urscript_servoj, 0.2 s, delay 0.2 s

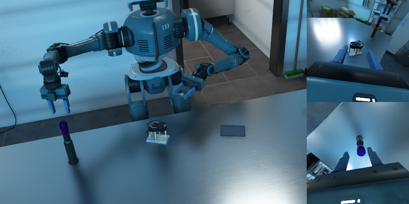R joints 103 59 -89 61 -90 105 -158, 513 -493 265, 0 0 -100, 34 94 0, 56. L joints 15 51 -40 134 -138 24 8, 405 53 167, 56 -80 -21, -82 -58 1, 60. Torso joints 341. Base. Camera 1921 -257 1130, -84 10 -54, 18 98 -10
servoj([1.8030, 1.0305, -1.5458, 1.0672, -1.5709, 1.8252, -2.7556]) # right
rq_move(125) # right
servoj([0.2608, 0.8936, -0.7035, 2.3303, -2.4139, 0.4212, 0.1335]) # left
rq_move(117) # left
set_torso([0.341])
set_base([0.000, 0.000, 0.0000])

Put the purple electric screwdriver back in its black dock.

halt
